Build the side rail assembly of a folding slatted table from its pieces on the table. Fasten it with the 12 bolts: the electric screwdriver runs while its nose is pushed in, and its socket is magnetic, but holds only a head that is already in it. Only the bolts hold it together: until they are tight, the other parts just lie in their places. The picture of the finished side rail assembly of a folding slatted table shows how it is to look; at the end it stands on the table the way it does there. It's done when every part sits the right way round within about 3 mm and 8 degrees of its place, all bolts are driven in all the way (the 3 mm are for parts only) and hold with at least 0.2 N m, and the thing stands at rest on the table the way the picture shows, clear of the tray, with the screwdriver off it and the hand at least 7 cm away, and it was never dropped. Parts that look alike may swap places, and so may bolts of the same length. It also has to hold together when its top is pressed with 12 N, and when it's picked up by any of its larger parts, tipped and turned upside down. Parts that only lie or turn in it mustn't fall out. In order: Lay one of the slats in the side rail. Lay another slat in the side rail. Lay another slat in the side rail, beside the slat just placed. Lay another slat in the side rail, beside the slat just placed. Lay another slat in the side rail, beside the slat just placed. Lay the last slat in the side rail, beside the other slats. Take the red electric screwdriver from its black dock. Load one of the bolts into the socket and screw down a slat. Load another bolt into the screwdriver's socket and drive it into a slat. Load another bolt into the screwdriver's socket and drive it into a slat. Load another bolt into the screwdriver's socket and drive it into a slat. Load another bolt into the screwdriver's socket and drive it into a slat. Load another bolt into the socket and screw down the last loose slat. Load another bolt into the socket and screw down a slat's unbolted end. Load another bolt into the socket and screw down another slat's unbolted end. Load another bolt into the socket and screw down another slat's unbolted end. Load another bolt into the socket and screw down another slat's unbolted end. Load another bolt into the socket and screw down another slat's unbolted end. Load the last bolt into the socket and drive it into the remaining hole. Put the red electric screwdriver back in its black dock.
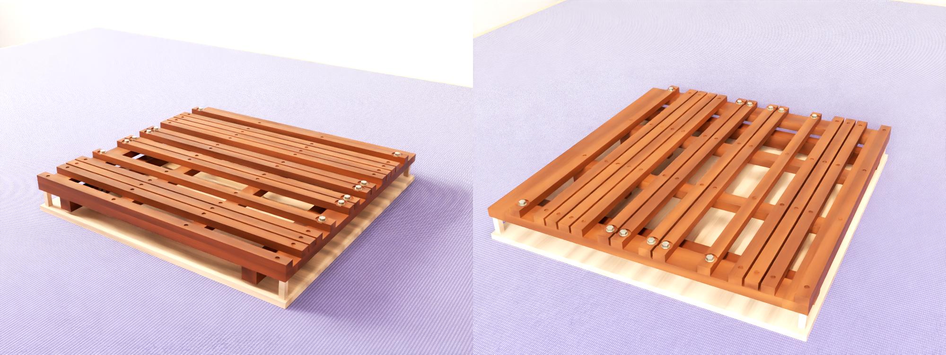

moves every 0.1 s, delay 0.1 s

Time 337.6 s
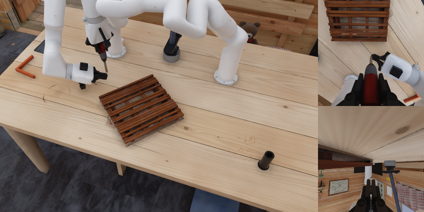C552 R430765504592537515484500599002e408656546 L434721504501600500414501449032e539670498

L500506501
L500503500
L500501500
L500501500
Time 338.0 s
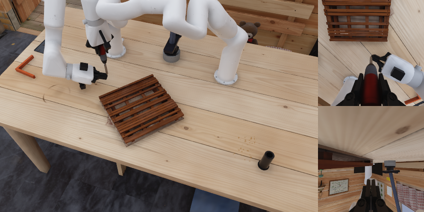C552 R430765504592537515484500599002e408656546 L434724504501600500414501450032e539671498

L500502500e499503496
hold
L500501499
R500499500 L500500500
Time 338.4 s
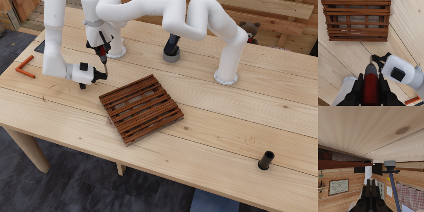C552 R430765504592537515484500599002e408656546 L434725504501600500414501449032e539671496

hold
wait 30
R500500500500500500514
R500500500500500500506
hold
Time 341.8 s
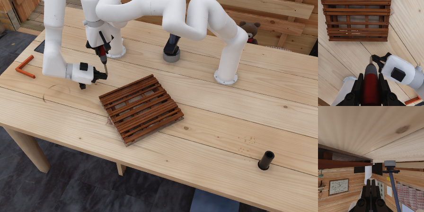C552 R430765504592537515484500599002e408656546 L434725504501600500414501449032e539671496

hold
hold
hold
R499500500 L500498500
R494499499 L500492500
